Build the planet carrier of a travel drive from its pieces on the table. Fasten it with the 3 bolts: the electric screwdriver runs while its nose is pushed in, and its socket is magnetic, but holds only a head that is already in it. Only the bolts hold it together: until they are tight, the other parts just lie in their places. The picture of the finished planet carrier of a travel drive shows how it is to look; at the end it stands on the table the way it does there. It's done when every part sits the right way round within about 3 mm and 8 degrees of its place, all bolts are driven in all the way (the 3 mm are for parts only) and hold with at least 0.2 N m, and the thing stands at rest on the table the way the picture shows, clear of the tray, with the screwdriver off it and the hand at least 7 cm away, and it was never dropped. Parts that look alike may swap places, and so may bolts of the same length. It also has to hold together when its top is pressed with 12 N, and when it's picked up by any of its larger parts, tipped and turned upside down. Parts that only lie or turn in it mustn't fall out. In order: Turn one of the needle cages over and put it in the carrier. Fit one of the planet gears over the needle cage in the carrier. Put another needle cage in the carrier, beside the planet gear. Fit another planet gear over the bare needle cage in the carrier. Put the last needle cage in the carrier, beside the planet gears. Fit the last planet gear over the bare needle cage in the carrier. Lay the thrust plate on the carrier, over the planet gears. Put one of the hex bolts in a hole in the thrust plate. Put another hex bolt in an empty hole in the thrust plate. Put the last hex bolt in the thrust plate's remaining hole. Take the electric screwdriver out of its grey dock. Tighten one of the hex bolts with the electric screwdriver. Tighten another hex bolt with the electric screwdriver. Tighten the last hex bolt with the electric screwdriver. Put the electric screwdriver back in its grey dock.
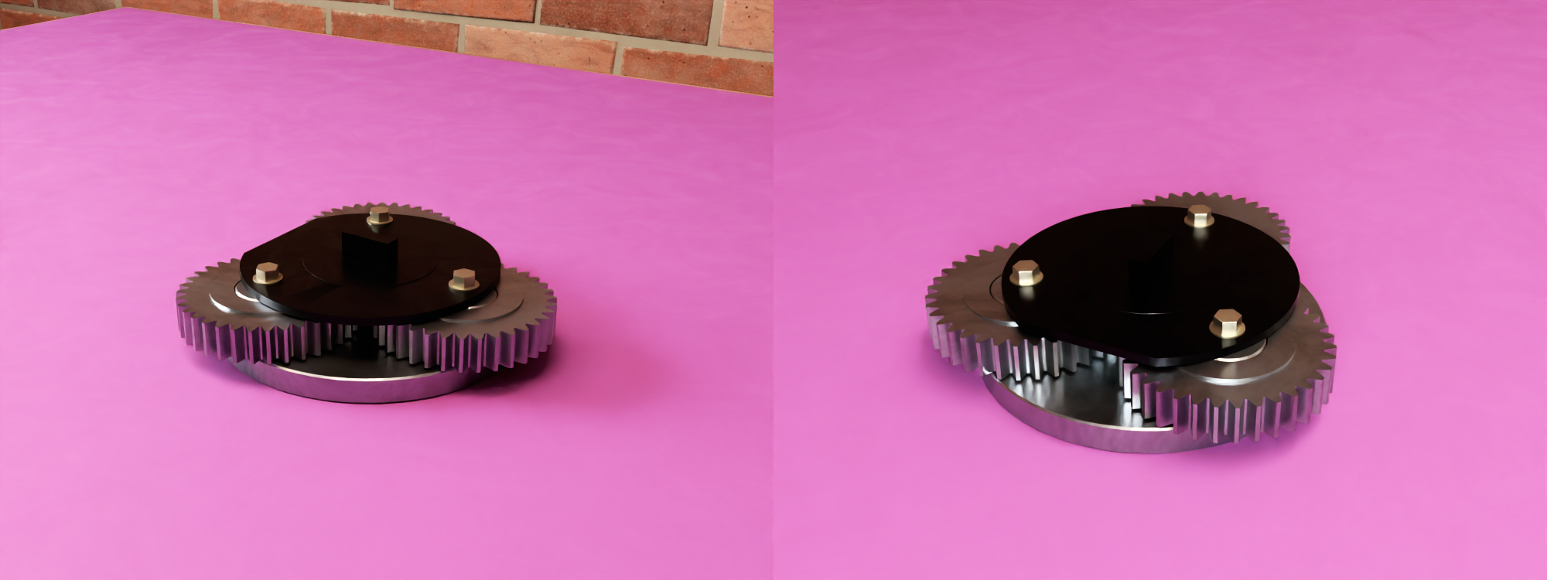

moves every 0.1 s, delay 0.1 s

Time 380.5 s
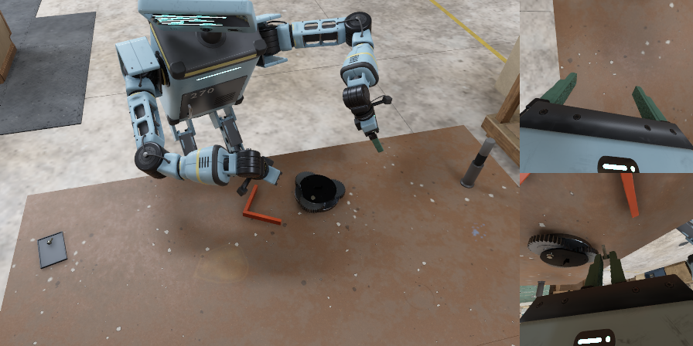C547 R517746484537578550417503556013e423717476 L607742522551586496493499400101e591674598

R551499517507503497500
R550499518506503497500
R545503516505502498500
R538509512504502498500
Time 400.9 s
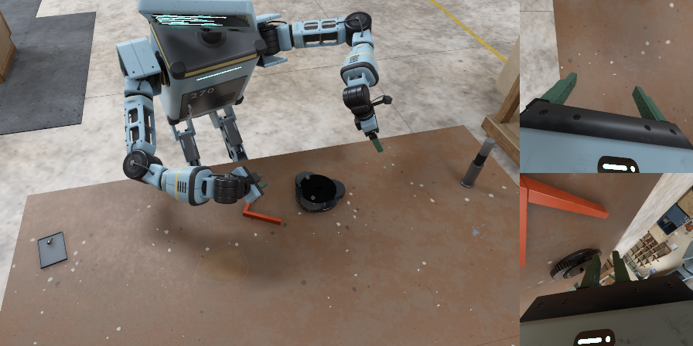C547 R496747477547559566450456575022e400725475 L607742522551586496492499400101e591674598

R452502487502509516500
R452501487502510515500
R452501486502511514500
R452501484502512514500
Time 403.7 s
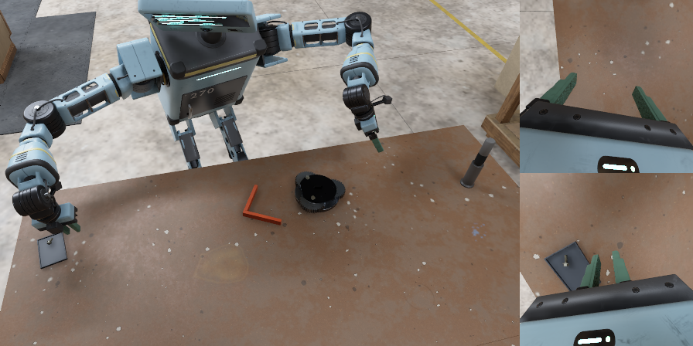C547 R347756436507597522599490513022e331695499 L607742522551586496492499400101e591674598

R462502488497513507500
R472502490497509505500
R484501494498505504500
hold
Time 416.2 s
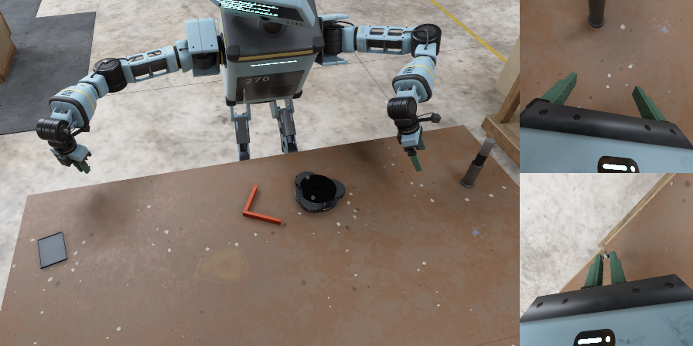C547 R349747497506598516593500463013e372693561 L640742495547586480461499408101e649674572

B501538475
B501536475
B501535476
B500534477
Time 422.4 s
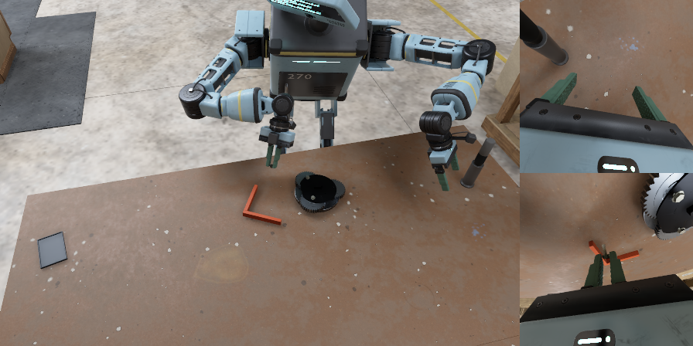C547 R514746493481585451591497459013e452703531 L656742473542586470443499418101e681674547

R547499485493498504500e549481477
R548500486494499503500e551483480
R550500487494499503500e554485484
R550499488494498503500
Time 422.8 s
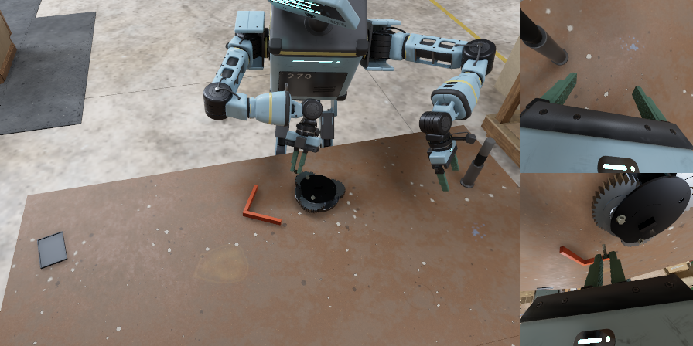C547 R535746486477578443592499461013e474696522 L656742473542586470443500418101e681675547

R549498488493498503500
R545501489494499503500
R541505490495499503500
R530511492496499502500
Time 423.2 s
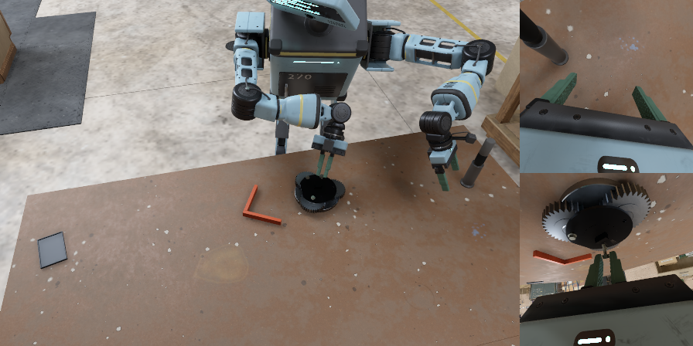C547 R556746481474572435593500462013e496696521 L656742473542586470443499418101e681675547

R515516495e517506503
R504515497499499500500
R500507499
hold
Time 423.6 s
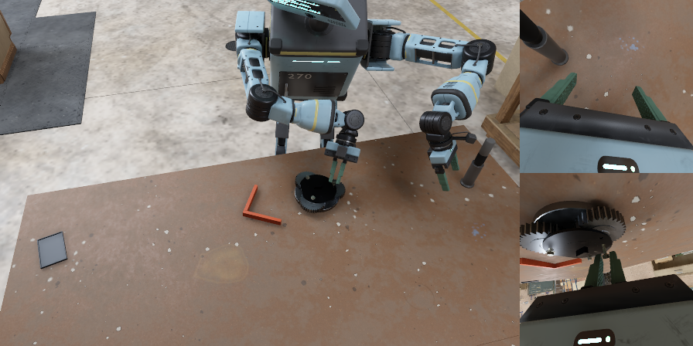C547 R562752479473569433593500463013e501698522 L656742473542586470443499418101e681674547

hold
hold
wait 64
R500501501
R500502502501500501500
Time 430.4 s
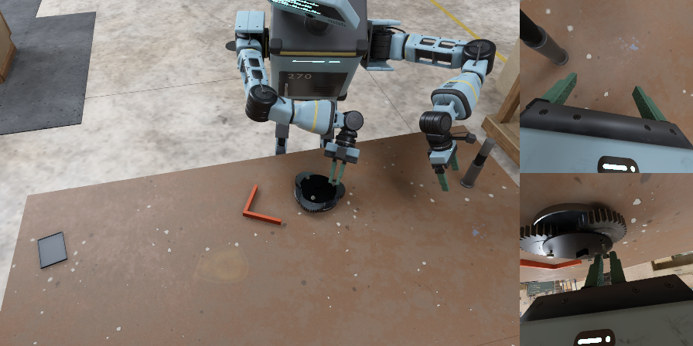C547 R562752479473569433593500463013e501698522 L656742473542586470443499418101e681674547

R500503502
R500504502
R499504501
R499503500
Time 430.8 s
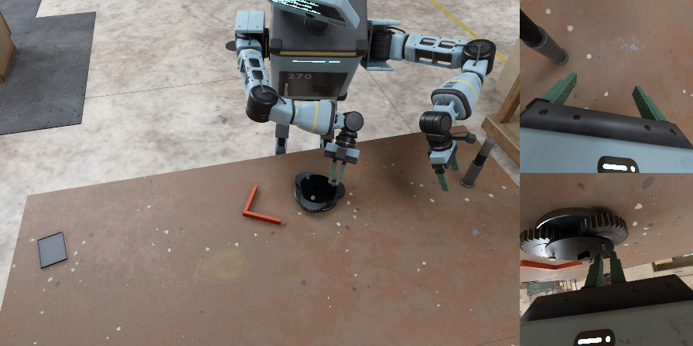C547 R562754480473570433593501463013e501699522 L656742473542586470443499418101e681674547

R500503499
R500502499
R499502499
R499502498
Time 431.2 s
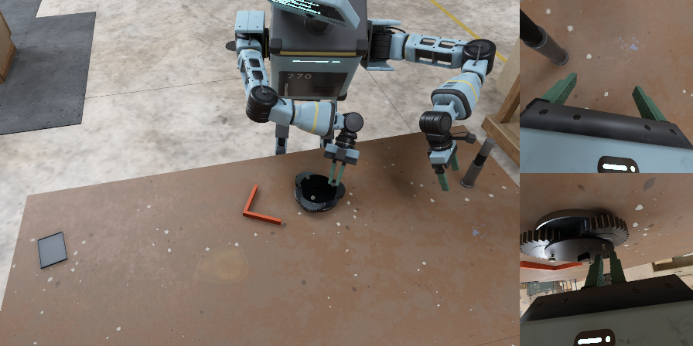C547 R562754479473569433593501463013e501700522 L656742473542586470443499418101e681674547

R499502499499500501500
R499500499496500502500e505494500
R499500500492500504500e510489500
R499500501489500505500
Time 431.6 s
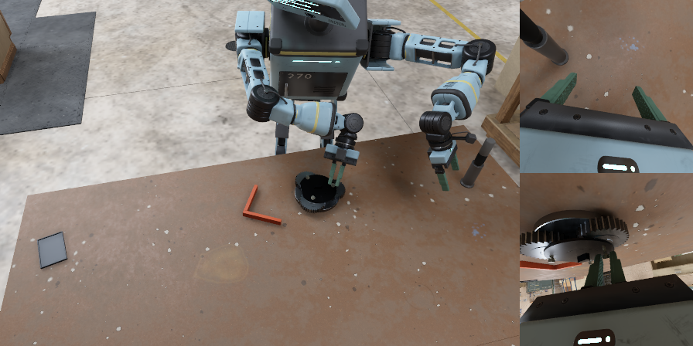C547 R562754480471563428593502464013e503697522 L656742473542586470443499418101e681674547

R499500501488500505500e515494502
R500499501488500505500e518490503
R500499501488501505500
R501499501488501505500
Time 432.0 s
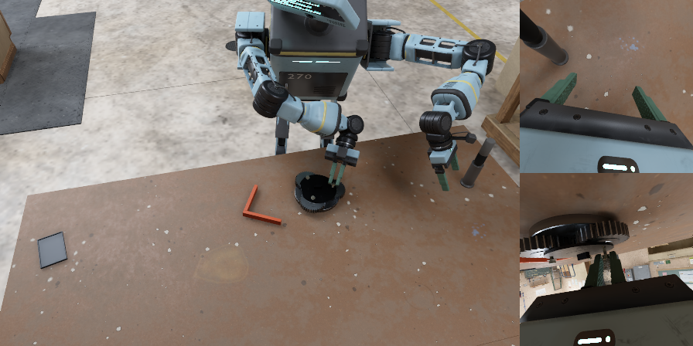C547 R562754480467548419593502463013e510695523 L656742473542586470443499418101e681674547

R501501501492500503500
R500504500496500501500
R500506500
R501506500500500501500
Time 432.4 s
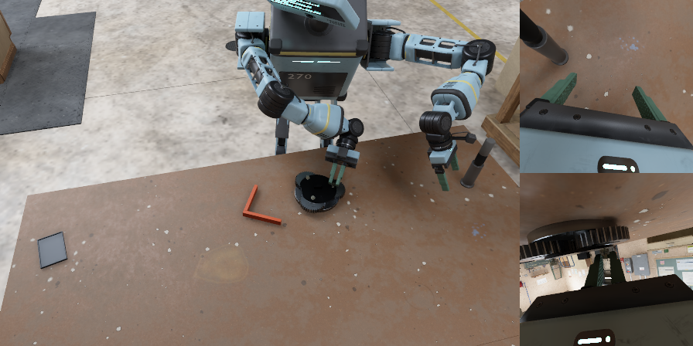C547 R562755481465541415593501463013e513697524 L656742473542586470443499418101e681674547

R501504500
hold
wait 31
R500501499500499499514
R500501499500499499509
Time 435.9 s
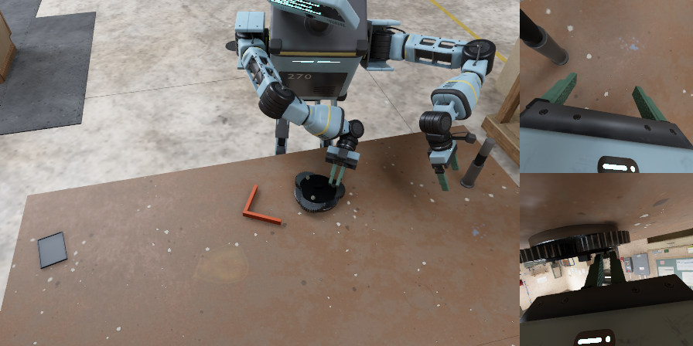C547 R562756481465540415593502463013e514698524 L656742473542586470443499418101e681674547

R500501499
hold
hold
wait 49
L500500500500500500497
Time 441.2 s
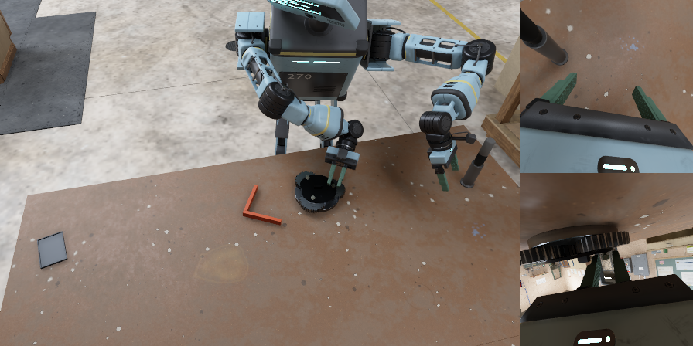C547 R562756481466540415593502463022e513698524 L656742473542586470443499418101e681674547

R501494502e503493500 L502495502500500501500
R502486505 L505488504501499502494
R500476509501500500500 L510477507502499504500
R495468511503501499500e490475496 L514466508503498506494e512500518
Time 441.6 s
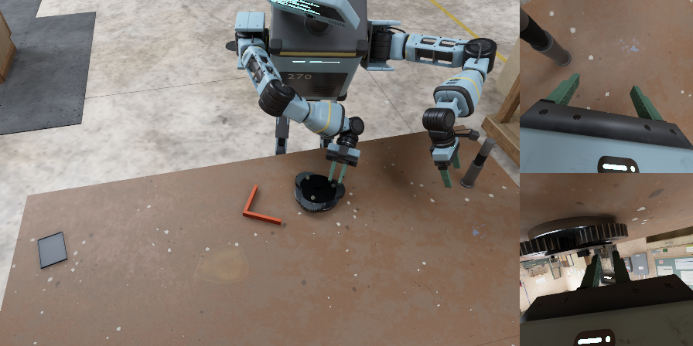C547 R562749483466541416593502463022e513693524 L660734475538588473444499417086e683673550

R483473509508500497500e480463495 L517459511504497508500
R468487506513500495500e463466494 L518456513505497508490
R458497504516501494500 L520456514505497509500
R456501504517501493500 L524460514506497510489
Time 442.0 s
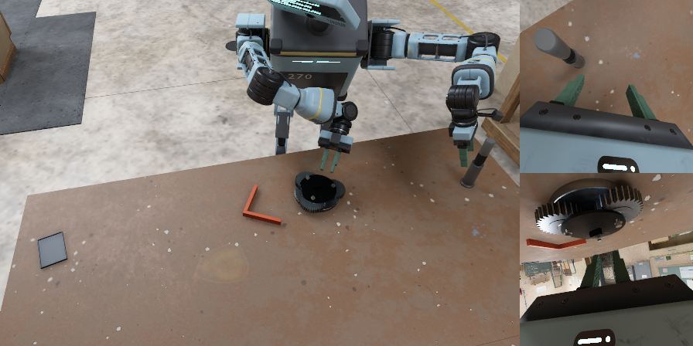C547 R548743486469560426593502463022e498680521 L668715481527594481448497415070e688671559

R457503505517500493500 L528468517508496512500
R458502504516500494500e442492505 L529473519508495513487
R456502505517500494500 L531484520508495514500e506505511
R456501507517500493500e442495514 L533495521509495513500
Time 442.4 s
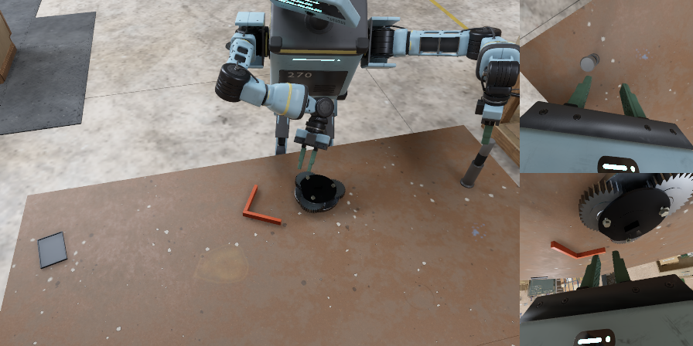C547 R532744488476576440593501464022e472678523 L679706488511599491453497412052e691671565

R454501508517500493500 L527506517508496510500e504511507
R455496506516501494500e447495522 L513509508503498505500
R454501508517501494500 L505513504502499502500e502507502
R456497506516500493500 L500504500501500500503
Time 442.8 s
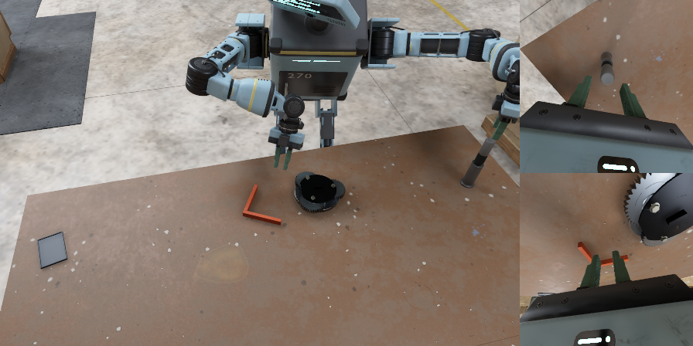C547 R512743491484591461593501464022e448677532 L687709493500600499457499410052e692674567

R456500508517500494500
R457497508517500494500e466500527
R460498508517500494500 L501500500500500500495e500501500
R461498505515500494500e477503521
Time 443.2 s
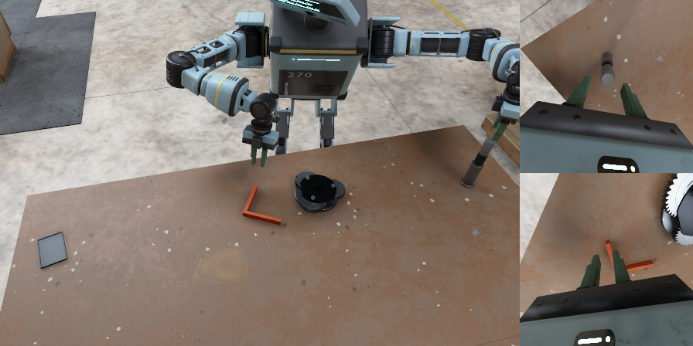C547 R494742495494599486593501464022e432679544 L687709493501600499457500410051e692673567

R468500505513500495500
R478496502508500496500 L499497499499500500500
R487502503506500498500
R495500501
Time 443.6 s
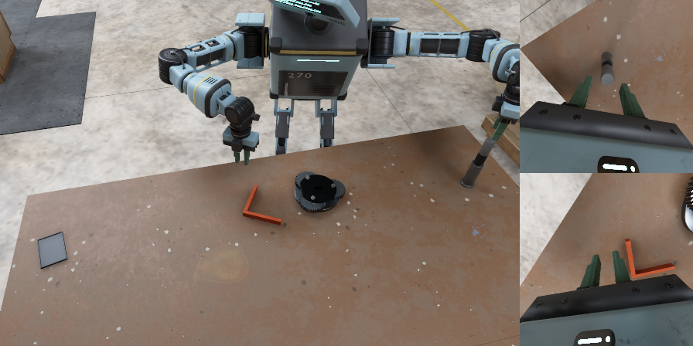C547 R483742497500600500593500464022e427680550 L687709493501600499457500410050e692674567

hold
hold
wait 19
L500501500
L499507500
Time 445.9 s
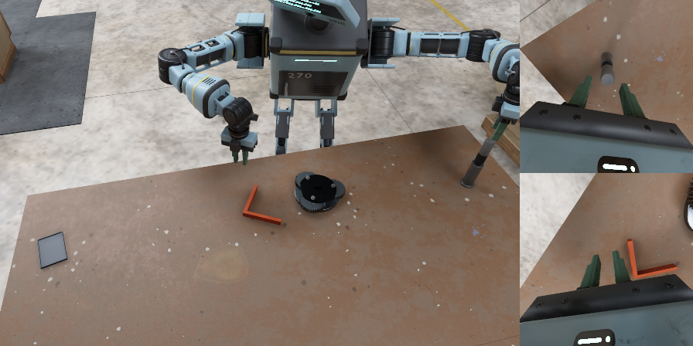C547 R483742497500600501593500464022e427680550 L687710493501600499457500410050e692674567

L497515499
L497521499
L499525499
L500526499
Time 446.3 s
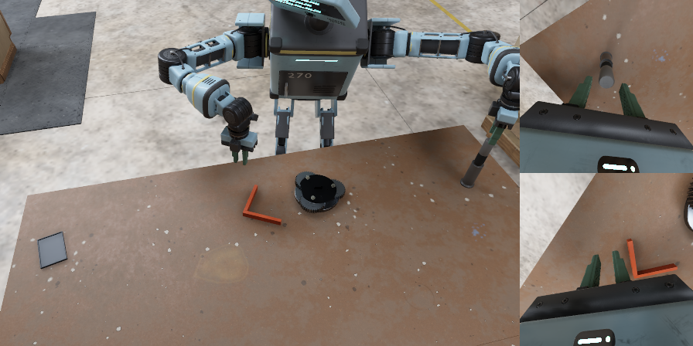C547 R483742497500600501593500464022e427680550 L686716492501600499457500410050e693677568

L500526500
L499526500
L498525500
L499522500
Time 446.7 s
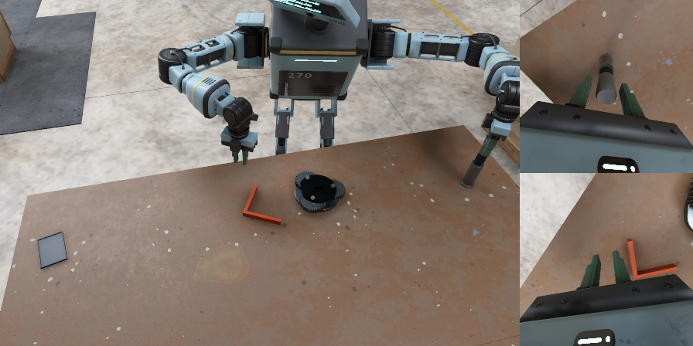C547 R483742497500600501593500464022e427680550 L686729492501600499457500410050e694680569

L499517500
L500510500
hold
hold
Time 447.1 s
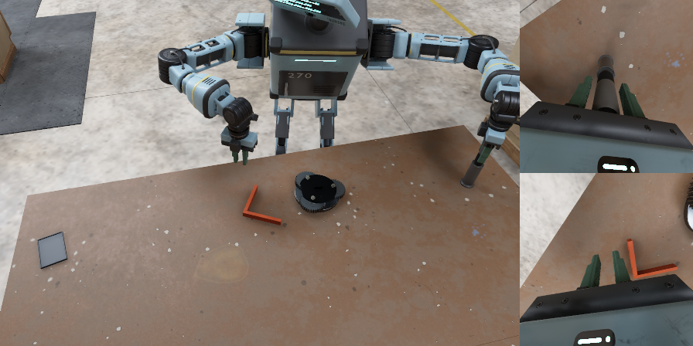C547 R483742497500600501593500464022e427680550 L686734492501600499457500410050e694681569

L499499500500500500469
hold
hold
L500500499
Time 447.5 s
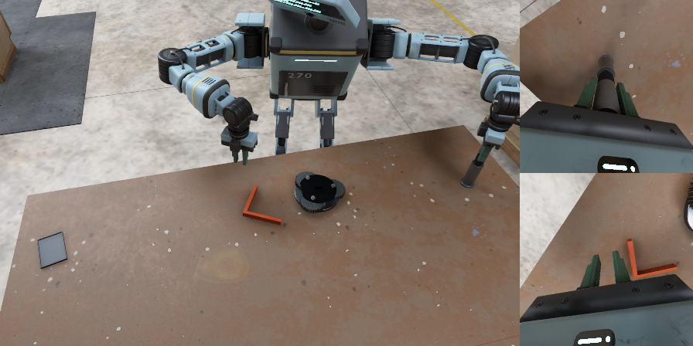C547 R483742497500600500593500464022e427680549 L686734493501600500457500410031e694681569

hold
hold
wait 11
L500496499
L499489499
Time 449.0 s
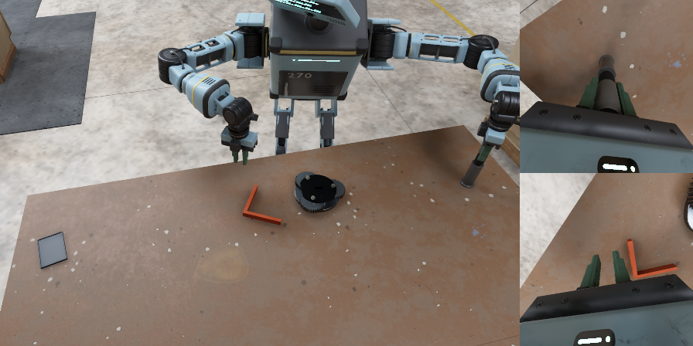C547 R483742497500600501593500464022e427680550 L686734492501600500457500410031e694681569

L499478500
L499467501
L500461500
L500460498
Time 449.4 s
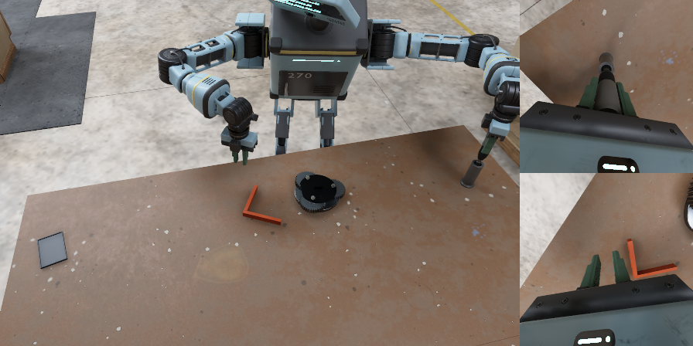C547 R483742497500600501593500464022e427680550 L685721492501600499457500410031e693679568

L498462498e495485494
L495464499
L487470498
L471485496
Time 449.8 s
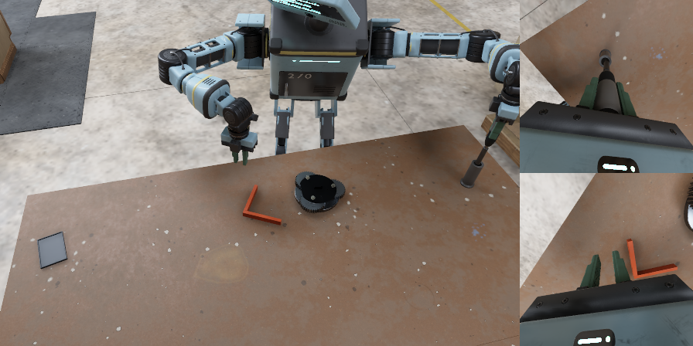C547 R483742497500600500593500464022e427680550 L683706492500600499457499410031e691673565

L458498496
L452503497
L450504497e492492488
L450505496
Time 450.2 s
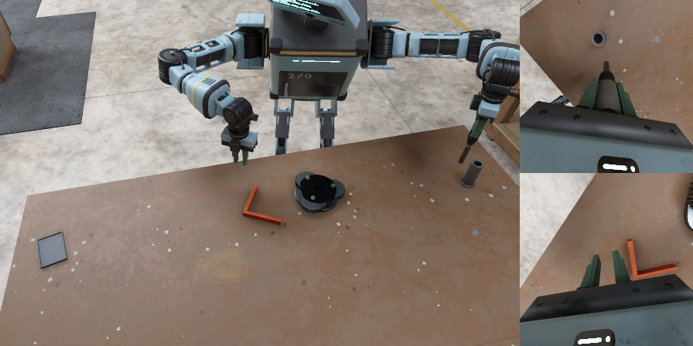C547 R483742497500600501593500464022e427680549 L663707490501600499457500410031e688670560

L450505495
L450506496
L449506496e484490480
L448504496
